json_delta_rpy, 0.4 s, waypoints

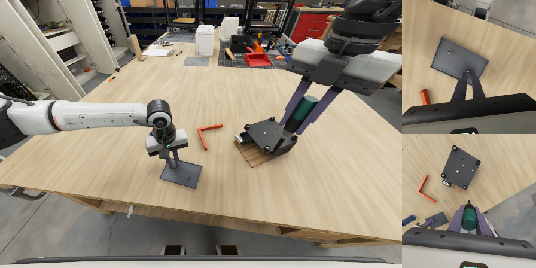R 388 -228 272, 0 0 -100, -75 -67 0, 30. L 424 110 16, 0 0 -100, -33 95 0, 15. Base. Head 0 48. Camera 149 0 503, 67 0 -74, 0 -100 0

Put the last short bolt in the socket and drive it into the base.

{"right": {"position": {"x": 0.6, "y": 0.1, "z": 0.4}, "rotation": {"roll": 0.0, "pitch": -0.4, "yaw": 0.5}, "grip": 0.00}, "left": {"position": {"x": -0.3, "y": -0.1, "z": -4.1}, "rotation": {"roll": 0.0, "pitch": 0.1, "yaw": 0.6}}}
